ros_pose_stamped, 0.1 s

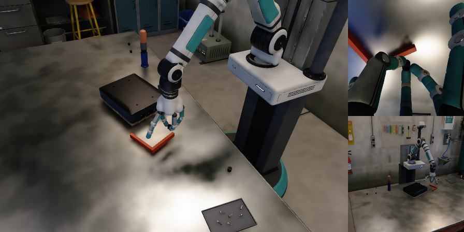R 550 83 77, 0 0 -100, -55 84 0, 12, tips 0 -13 145, 98 -32 141, 9 12 146, -9 12 146, -98 -32 141. Base. Camera 869 767 773, -34 -68 -65, -91 42 2
pose: {position: {x: 0.5504, y: 0.0827, z: 0.0772}, orientation: {x: -0.286, y: 0.958, z: -0.001, w: 0.001}}
gripper: {position: 0.0123}
thumb: {thumb_x: 0.0000, thumb_y: -0.0128, thumb_z: 0.1454}
index: {index_x: 0.0978, index_y: -0.0317, index_z: 0.1406}
middle: {middle_x: 0.0087, middle_y: 0.0118, middle_z: 0.1457}
ring: {ring_x: -0.0086, ring_y: 0.0122, ring_z: 0.1462}
little: {little_x: -0.0980, little_y: -0.0317, little_z: 0.1407}
base: {forward: 0.0000, left: 0.0000, turn_left: 0.000}

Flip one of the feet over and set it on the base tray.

pose: {position: {x: 0.5750, y: 0.0424, z: 0.0863}, orientation: {x: -0.236, y: 0.972, z: -0.001, w: 0.000}}
gripper: {position: 0.0000}
thumb: {thumb_x: 0.0000, thumb_y: -0.0101, thumb_z: 0.1439}
index: {index_x: 0.0975, index_y: -0.0315, index_z: 0.1408}
middle: {middle_x: 0.0074, middle_y: 0.0101, middle_z: 0.1448}
ring: {ring_x: -0.0068, ring_y: 0.0095, ring_z: 0.1448}
little: {little_x: -0.0977, little_y: -0.0315, little_z: 0.1409}
base: {forward: 0.0000, left: 0.0001, turn_left: 0.000}
